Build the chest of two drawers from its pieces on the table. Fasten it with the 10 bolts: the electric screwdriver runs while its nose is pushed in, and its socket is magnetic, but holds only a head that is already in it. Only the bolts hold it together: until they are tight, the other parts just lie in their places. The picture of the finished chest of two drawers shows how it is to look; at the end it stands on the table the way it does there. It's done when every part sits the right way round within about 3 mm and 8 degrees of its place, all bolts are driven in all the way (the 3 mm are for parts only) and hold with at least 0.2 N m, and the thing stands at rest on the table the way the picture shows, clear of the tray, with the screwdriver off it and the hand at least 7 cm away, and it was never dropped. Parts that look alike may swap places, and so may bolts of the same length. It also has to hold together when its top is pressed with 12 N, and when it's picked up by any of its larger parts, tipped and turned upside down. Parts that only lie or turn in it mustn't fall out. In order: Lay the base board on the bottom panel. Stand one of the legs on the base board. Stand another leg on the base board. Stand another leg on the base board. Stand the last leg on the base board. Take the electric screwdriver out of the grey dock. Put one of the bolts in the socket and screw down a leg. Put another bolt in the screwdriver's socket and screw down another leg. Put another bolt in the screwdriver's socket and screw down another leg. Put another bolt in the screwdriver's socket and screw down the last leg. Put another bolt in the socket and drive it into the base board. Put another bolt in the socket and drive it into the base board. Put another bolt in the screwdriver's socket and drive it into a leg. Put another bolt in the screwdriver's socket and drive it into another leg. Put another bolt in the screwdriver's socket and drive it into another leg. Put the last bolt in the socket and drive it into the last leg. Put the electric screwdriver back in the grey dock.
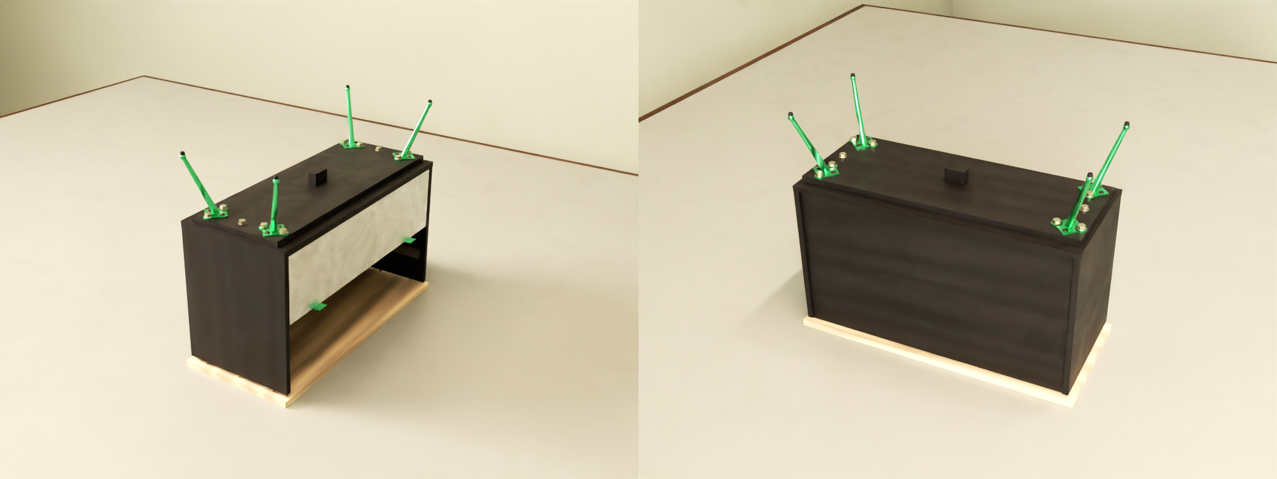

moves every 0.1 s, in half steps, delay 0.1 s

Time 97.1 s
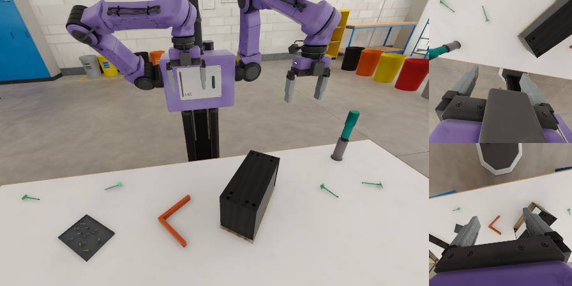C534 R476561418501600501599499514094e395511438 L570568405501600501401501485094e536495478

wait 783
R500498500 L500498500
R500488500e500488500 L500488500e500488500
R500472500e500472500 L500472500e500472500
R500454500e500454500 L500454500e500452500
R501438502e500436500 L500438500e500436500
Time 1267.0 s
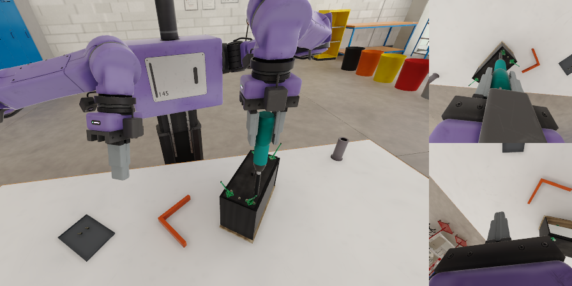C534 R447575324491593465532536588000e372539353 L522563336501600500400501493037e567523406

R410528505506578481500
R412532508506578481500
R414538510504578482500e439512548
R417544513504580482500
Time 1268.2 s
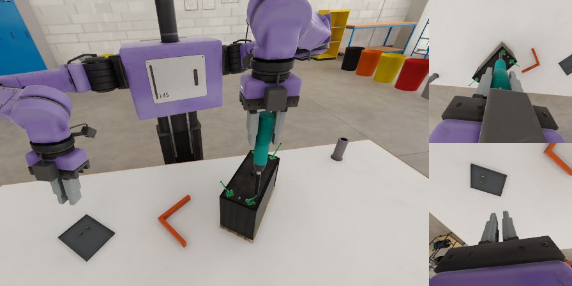C534 R410597329487598487599511489014e345543376 L522563336501600500400501493037e567523406

R432580523500580487500
R434586524500580489506
R437594525498580490500
R439602526498580490505
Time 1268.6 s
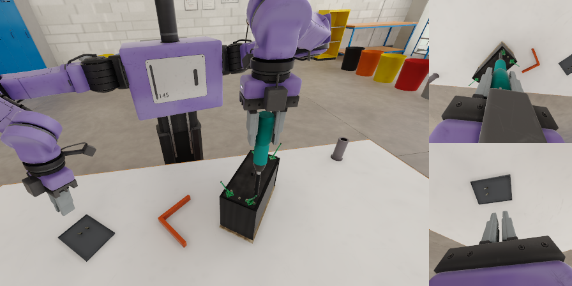C534 R400609332489599492586505448012e339546386 L522563336501600500400501493037e567523406

R442604527498580490500e483500542
R442604527498580490504
R444602527499576492500
R449598523499568492500
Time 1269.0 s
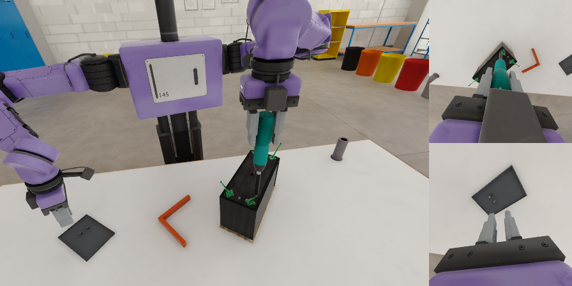C534 R389628336492600497551501414021e336546393 L522563336501600500400501493037e567523405

R463588515498550494500
R480574509499530496500
R492550503
R498528501
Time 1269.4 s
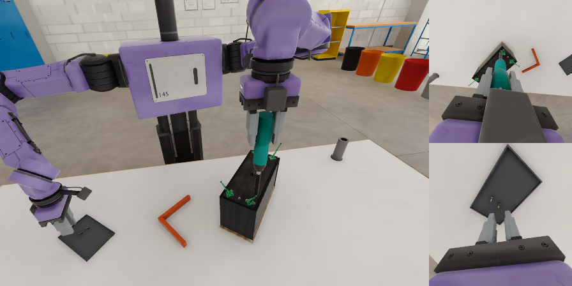C534 R385639338494600498531500405021e336547394 L522563336501600500400501493037e567523406

hold
hold
hold
hold
hold
